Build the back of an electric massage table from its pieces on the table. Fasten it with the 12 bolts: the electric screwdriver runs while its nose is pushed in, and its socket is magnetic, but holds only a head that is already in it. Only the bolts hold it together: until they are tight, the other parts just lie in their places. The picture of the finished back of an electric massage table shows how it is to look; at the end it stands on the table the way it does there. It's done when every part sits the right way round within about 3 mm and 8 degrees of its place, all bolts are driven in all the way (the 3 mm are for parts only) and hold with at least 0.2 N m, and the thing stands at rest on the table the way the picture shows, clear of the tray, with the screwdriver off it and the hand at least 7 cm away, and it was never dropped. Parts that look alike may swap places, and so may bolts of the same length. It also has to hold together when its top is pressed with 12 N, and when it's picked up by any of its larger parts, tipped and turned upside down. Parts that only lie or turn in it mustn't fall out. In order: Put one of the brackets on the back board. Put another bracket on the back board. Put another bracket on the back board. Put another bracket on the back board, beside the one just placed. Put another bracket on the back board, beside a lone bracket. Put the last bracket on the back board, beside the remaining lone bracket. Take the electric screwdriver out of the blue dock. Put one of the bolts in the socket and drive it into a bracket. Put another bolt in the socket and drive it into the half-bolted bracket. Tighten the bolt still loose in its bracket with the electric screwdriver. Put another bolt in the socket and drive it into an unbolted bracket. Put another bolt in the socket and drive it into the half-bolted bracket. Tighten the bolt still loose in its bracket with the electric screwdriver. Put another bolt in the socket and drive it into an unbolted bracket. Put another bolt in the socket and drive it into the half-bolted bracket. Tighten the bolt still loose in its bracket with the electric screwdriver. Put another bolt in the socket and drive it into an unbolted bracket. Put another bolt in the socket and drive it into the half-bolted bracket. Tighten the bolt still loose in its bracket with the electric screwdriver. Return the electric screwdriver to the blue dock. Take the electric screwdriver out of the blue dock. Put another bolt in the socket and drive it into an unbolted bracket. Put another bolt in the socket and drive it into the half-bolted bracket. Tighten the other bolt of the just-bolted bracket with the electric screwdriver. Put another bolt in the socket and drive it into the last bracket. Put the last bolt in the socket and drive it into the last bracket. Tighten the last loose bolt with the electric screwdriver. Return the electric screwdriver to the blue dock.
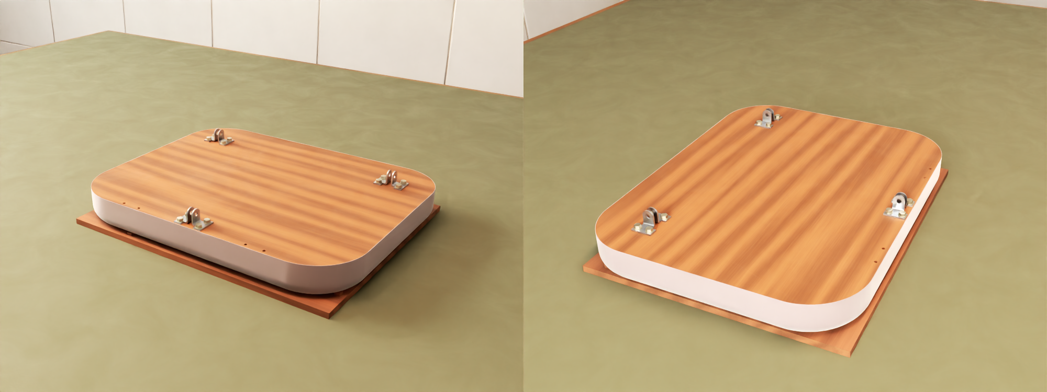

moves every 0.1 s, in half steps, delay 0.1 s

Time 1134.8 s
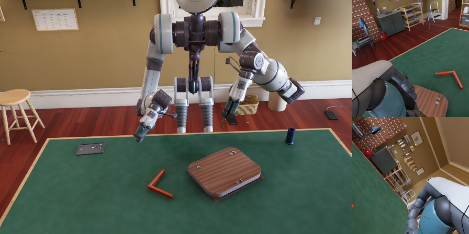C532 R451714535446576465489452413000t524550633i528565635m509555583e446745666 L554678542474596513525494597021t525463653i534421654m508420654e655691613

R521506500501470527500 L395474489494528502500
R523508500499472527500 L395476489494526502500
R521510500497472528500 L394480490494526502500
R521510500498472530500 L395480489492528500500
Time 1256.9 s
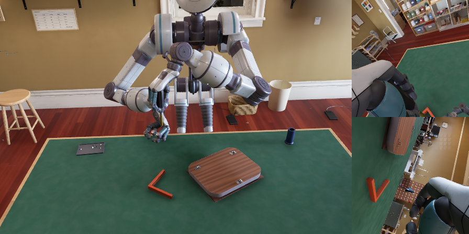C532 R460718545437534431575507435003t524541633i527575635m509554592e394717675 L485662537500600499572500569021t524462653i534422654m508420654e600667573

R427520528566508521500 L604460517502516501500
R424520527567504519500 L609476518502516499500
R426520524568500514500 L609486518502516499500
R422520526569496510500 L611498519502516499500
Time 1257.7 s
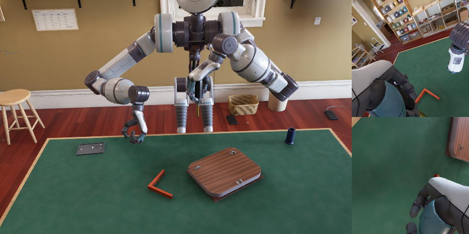C532 R431728558431566470572564474003t524541633i527575635m509555592e377693659 L525659544499600499585501553021t524462653i534422654m508420654e632670585

R414528528559482480500 L600546516501516498500
R416530527555478473500 L593556514502516499500
R414532528551476467500 L589566515502516499500
R414534528545474461500e488484509 L580574513502516499500e558544575
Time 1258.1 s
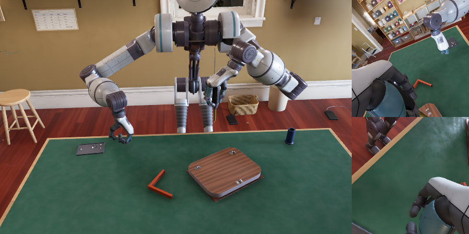C532 R412736566448585493584552514003t524541633i527575635m509555592e370682660 L547671547500600500591501542021t524462653i534422654m508420654e653678603

R414534526539472454500 L572580511502516499500
R414538526529472448500 L559590511502516499500
R416542527522474444500 L552596509499514498500
R426546526514478446500e496492501 L542604509501514498500
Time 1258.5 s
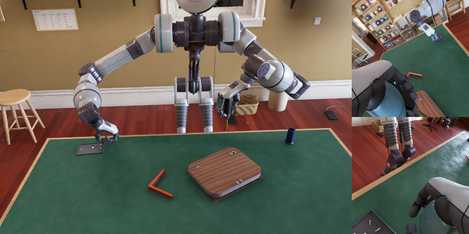C532 R397744572482598505590514540003t524541633i527575635m509555592e369681662 L560689549499600500595501531021t524462653i534422654m508420654e663686618

R439542521508482452500 L535604507501516498500
R454532515505486464500e503502489 L524596504500516500500
R474528511503490474500 L515588502500512500500
R486516504501496487500e502498491 L507566502500508500500
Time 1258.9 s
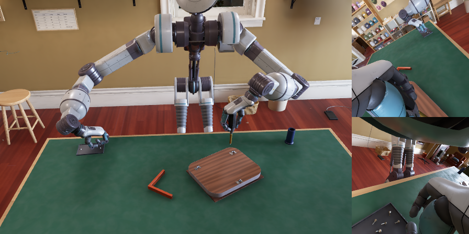C532 R389751575508599508586489549003t524541633i527575635m509555592e369681661 L565707550500600500598500522021t524462653i534422654m508420654e666691626

L505544503499506498500
L502520501500504500500
hold
hold
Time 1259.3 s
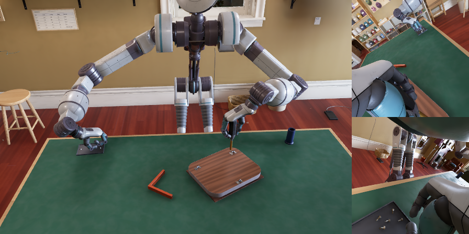C532 R388752576512599508585486550003t524541633i527575635m509555592e370680660 L566716551500600500598500518021t524462653i534422654m508420654e666694629

L500498500
hold
hold
hold
hold
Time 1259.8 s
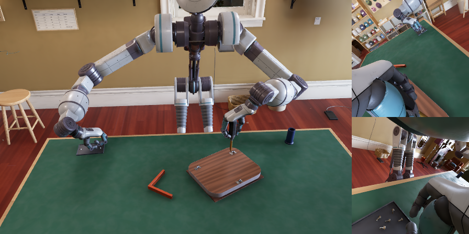C532 R388752576511599508586486550003t524541633i527575635m509555592e369680660 L566716551500600500598500518021t524462653i534422654m508420654e666694629

hold
hold
hold
hold
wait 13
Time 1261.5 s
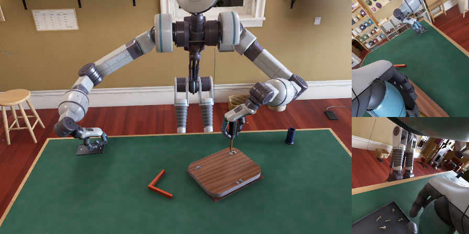C532 R388752575511599508586486550003t524541633i527575635m509555592e369680660 L566716550500600500598500518021t524462653i534422654m508420654e666694629

hold
hold
hold
hold
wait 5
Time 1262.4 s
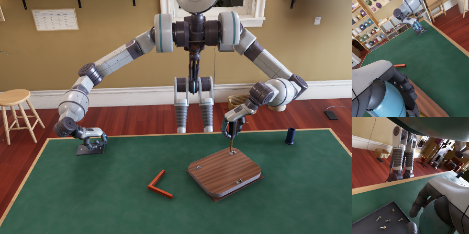C532 R388752576511599508586486550003t524541633i527575635m509555592e369680660 L566716550500600500598500518021t524462653i534422654m508420654e666694629

hold
hold
hold
hold
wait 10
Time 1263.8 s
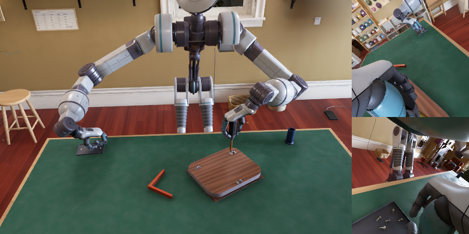C532 R388752576511599508586486550003t524541633i527575635m509555592e369680660 L566716550500600500598500518021t524462653i534422654m508420654e666694629

hold
hold
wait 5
R501500504500498500500 L501498502
R500502506501494502500 L499500504
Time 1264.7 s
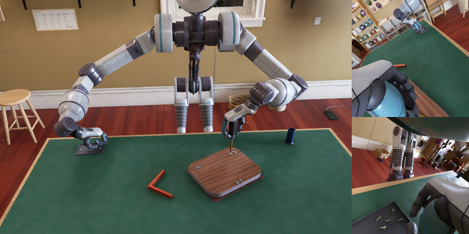C532 R388752576511599508586486550003t524541633i527575635m509555592e369680660 L566716551500600500598500518021t524462653i534422654m508420654e666694629

R501506510499490502500 L500504508498500501500
R501510512499486502500 L501510510
R502514514497480503500 L501512510
R502516514497478505500 L501512510498500501500
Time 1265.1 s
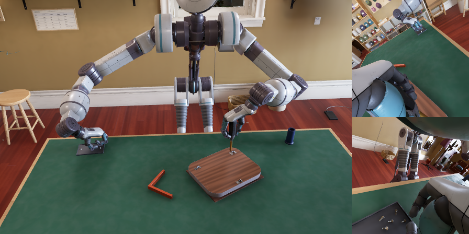C532 R388754578509599508580488559003t524541633i527575635m509555592e369680661 L566718552500600500598500518021t524462653i534422654m508420654e667695631

R501518512497480505500 L500510506
R503518510499484502500 L501508504
R502516506499490502500 L501504502
R501514502501494502500 L500502500
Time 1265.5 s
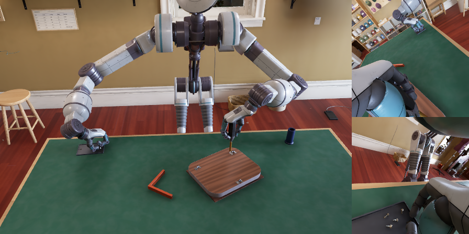C532 R388757580506600508573491567003t524541633i527575635m509555592e369681661 L566720553500600499598501518021t524462653i534422654m508420654e667695633

R498510501
R500506500t500503500i500499500
R501504502t500505500i500495500
hold
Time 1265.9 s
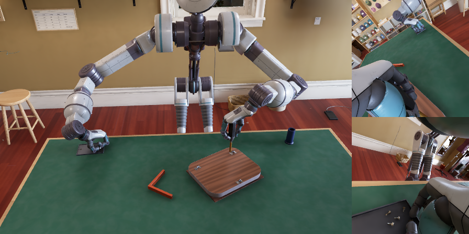C532 R388759580505600508572491568001t524543633i527574635m509555592e370682660 L566720553500600499598501518021t524462653i534422654m508420654e667695633

Rt500504500i500495500
Ri501495500
Rt500502501
Rt500498500i500500499
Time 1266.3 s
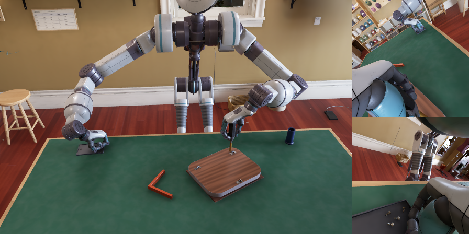C532 R388759580505600508572491568000t524548633i528568636m509555592e370682660 L566720553500600499598501518021t524462653i534422654m508420654e667695633

Rt500501499i500499499m500500499 L500498500
Rt500503498i500497498m500499496
hold
Rt501503499i501496499m500500496
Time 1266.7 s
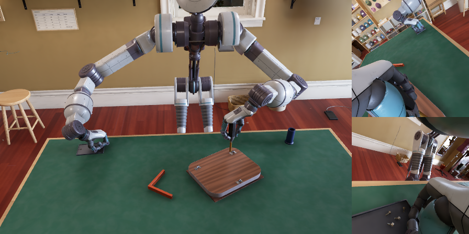C532 R388759580505600508572491568000t524548632i528567635m509554589e370682660 L566720553500600499598501518021t524462653i534422654m508420654e667695633

Rm500500496
Rm500500496
Rm500500496
Rt500502500
